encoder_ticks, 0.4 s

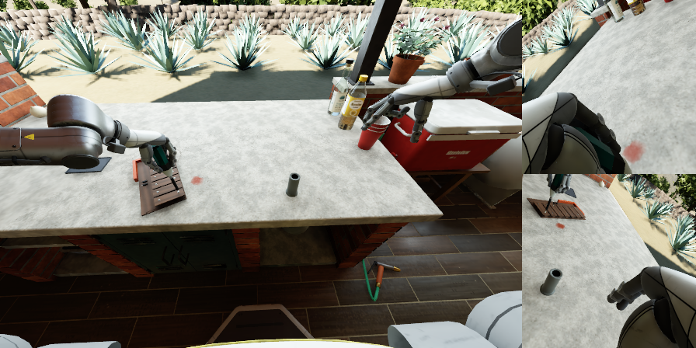R joints 121 101 -111 118 123 -52 -20, 539 -378 281, 0 0 -100, 64 77 0, 104, tips 9 -10 133, 26 112 135, 7 112 136, -11 43 71. L joints 94 91 -102 134 69 -37 41, 558 287 163, -1 1 -100, -85 53 1, 24, tips 15 -30 134, 25 -68 135, 6 -73 136, -11 -63 132. Torso joints 607. Base. Camera 135 -4 547, 69 -3 -72, -4 -100 0
3429,3198,780,3392,3449,1458,1825,104,9,-10,133,26,112,135,7,112,136,-11,43,71,3112,3087,883,3570,2828,1624,2517,24,15,-30,134,25,-68,135,6,-73,136,-11,-63,132,607,0,0,2048

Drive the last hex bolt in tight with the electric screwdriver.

3429,3198,780,3392,3449,1458,1825,103,9,-10,134,26,112,135,7,112,136,-11,43,70,3093,3092,886,3594,2750,1613,2570,10,20,-57,125,23,-53,130,7,-58,130,-11,-63,132,608,0,0,2048
